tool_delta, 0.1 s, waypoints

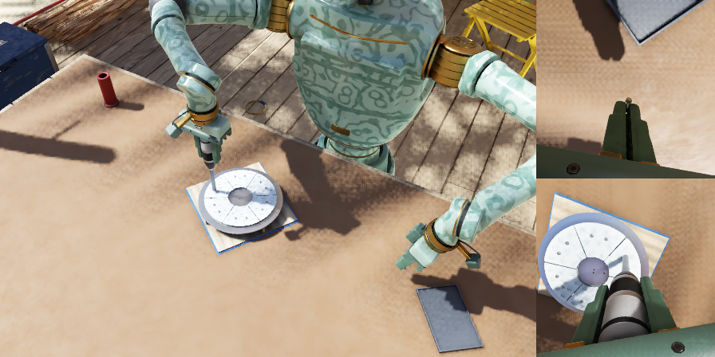R -142 804 792, 1 100 -1, -87 1 50, 33. L 304 918 563, -35 93 12, -64 -14 -75, 2. Base. Camera 976, 0 75 66, 100 0 0

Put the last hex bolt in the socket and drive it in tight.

R500501504499499500490 L476500503493488533503 B500501500
